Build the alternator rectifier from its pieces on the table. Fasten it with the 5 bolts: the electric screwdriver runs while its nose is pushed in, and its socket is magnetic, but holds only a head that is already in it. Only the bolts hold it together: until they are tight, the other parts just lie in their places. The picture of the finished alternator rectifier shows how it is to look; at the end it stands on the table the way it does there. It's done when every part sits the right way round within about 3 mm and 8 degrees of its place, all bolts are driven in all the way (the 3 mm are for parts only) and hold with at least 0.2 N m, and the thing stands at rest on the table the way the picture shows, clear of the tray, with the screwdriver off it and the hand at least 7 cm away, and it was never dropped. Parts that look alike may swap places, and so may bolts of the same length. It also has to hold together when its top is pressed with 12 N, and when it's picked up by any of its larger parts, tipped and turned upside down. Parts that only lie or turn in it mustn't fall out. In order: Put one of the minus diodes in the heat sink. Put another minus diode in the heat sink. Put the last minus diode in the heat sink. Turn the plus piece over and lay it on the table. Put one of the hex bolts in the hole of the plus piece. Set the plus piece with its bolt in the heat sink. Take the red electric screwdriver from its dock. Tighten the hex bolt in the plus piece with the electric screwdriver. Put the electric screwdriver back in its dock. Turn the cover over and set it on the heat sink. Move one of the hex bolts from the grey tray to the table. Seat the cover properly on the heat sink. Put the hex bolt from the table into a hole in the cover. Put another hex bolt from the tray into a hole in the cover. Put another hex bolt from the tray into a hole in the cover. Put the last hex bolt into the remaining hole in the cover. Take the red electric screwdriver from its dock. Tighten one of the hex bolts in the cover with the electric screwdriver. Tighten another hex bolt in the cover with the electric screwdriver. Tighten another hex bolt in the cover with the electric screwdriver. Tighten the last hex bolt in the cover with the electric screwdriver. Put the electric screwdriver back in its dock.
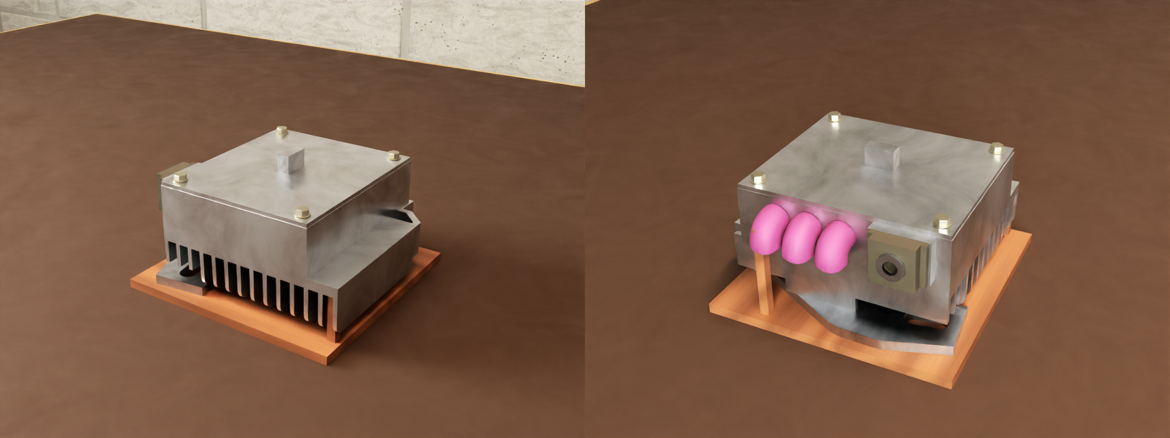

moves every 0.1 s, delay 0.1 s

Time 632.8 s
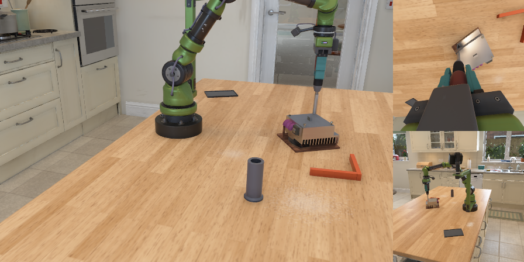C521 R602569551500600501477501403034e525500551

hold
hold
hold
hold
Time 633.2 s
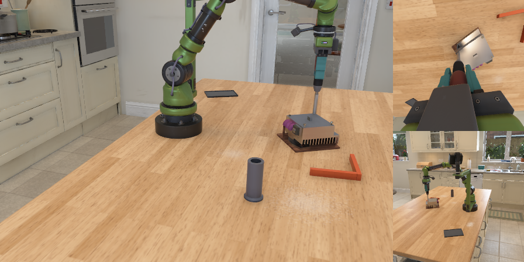C521 R602569551500600501477501403034e525500551

hold
hold
hold
hold
hold
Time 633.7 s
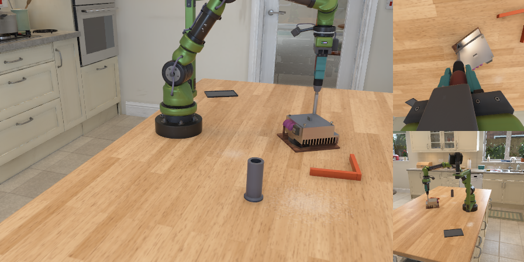C521 R602569551500600501477501403034e525500551

hold
hold
hold
hold
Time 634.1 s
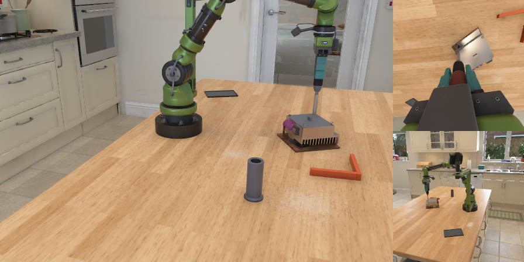C521 R602569551500600501477501403034e525500551

hold
hold
hold
hold
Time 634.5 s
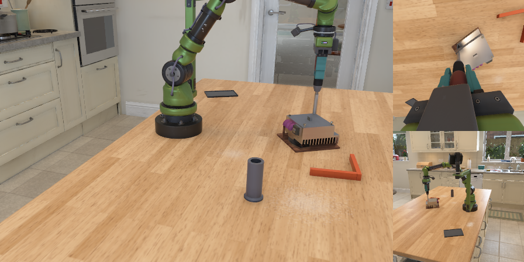C521 R602569551500600501477501403034e525500551

hold
hold
hold
hold
hold
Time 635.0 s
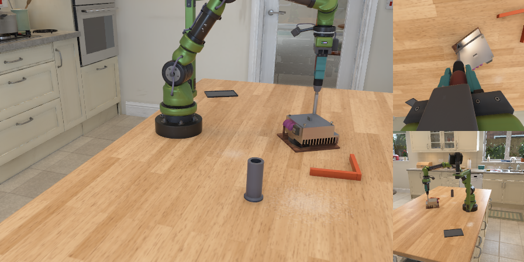C521 R602569551500600501477501403034e525500551

hold
hold
hold
hold
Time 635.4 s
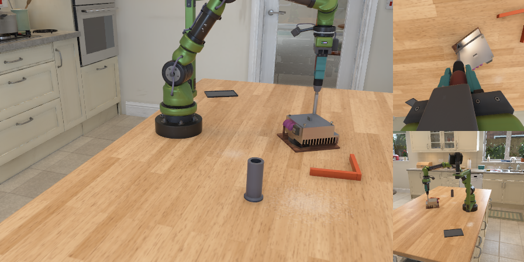C521 R602569551500600501477501403034e525500551

hold
hold
hold
hold
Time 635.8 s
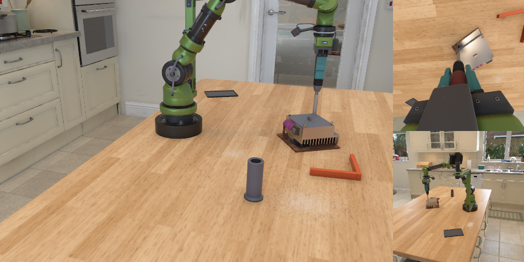C521 R602569551500600501477501403034e525500551

hold
hold
hold
hold
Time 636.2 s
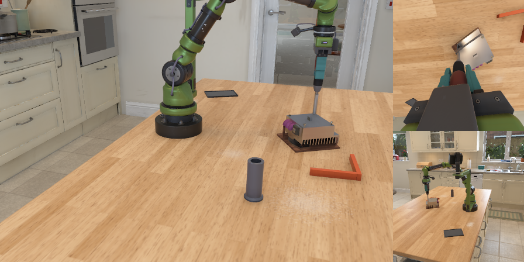C521 R602569551500600501477501403034e525500551

R499503500
R499500499
R499496499
R500490499
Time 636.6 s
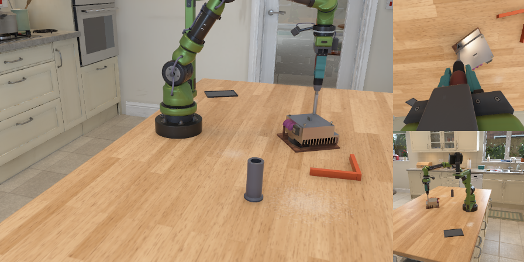C521 R602568551501600501477501403034e525500551

R500485495
R501484488
R503490480
R504495472
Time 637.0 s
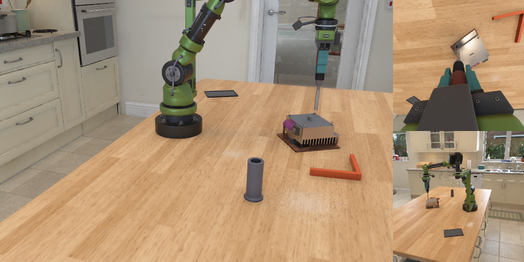C521 R602563547501600501477501403034e524500551

R505497466
R506498464
R505498466
R505498467e507509485
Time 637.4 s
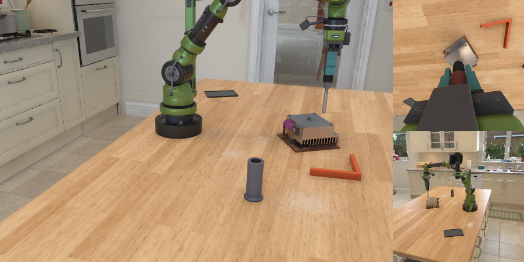C521 R605562533500600501477501403034e527503546

R504498472
R503499480
R502499488
R501499495
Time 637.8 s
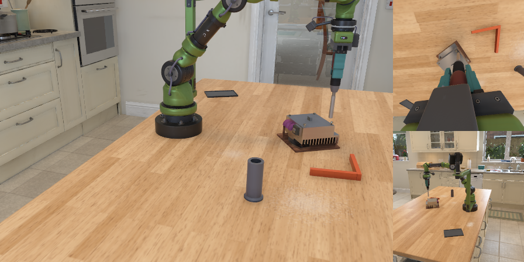C521 R606562522501600501477501403034e530506541

hold
R500499500
hold
hold
R500499500
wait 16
R501500502
R503501504
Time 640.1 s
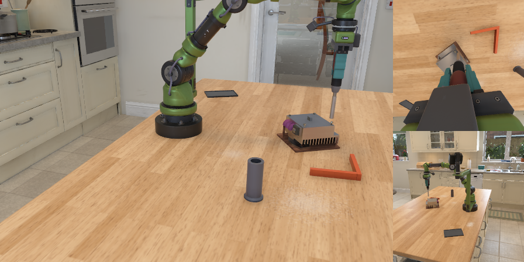C521 R606561521501600501477501403034e530507540

R504502506
R505504507
R504505505
R501505502
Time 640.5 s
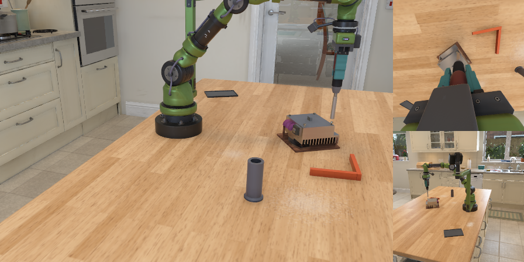C521 R608563524501600500477501403034e532507541

hold
R500500500
hold
hold
hold
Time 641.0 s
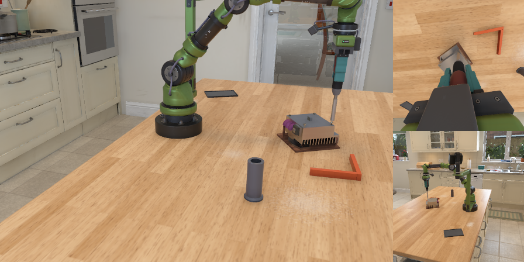C521 R608564524501600501477501403034e532508541

hold
R499500500
R499501500
R500502500
R500502501
R499502501
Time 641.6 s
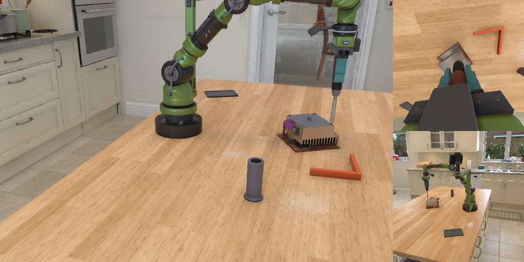C521 R608565524501600501477501403034e532507541

R499501500
R499502500
R499503500
R499504500
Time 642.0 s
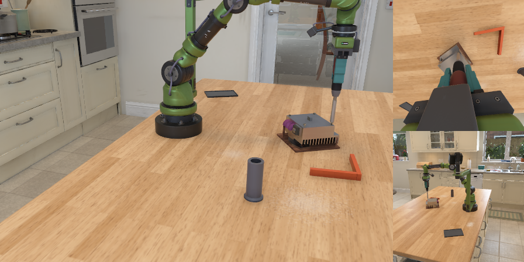C521 R608566524501600500477501403034e531507541

R499505500
R499505500
R499505500
hold
R499505501
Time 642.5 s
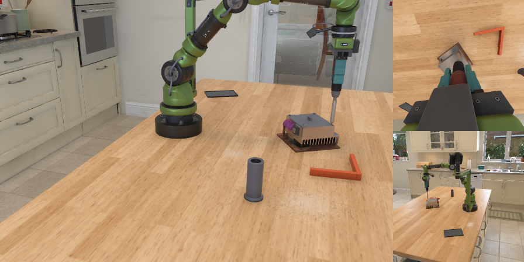C521 R608566524502600500477501403034e531507541

hold
R499505500
R499505500
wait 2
R498506500
hold
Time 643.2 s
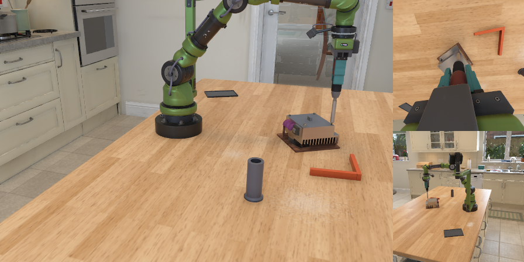C521 R608566524502600500477501403034e531507541

R499506500
hold
R499507500
hold
